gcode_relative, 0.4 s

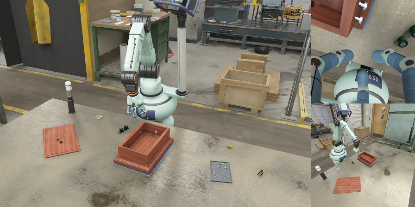R 327 98 129, -27 7 -96, -21 -98 -2, 32, tips 0 -25 147, 20 12 146, -20 12 146. Base. Camera 1579 724 907, -82 -34 -45, -39 92 2

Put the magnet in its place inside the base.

G91 G1 X6.1 Y-46.5 Z-29.3 A-7.5 B2.5 C-26.6 S37.1
M100 (thumb) 0.0 -0.4 0.0
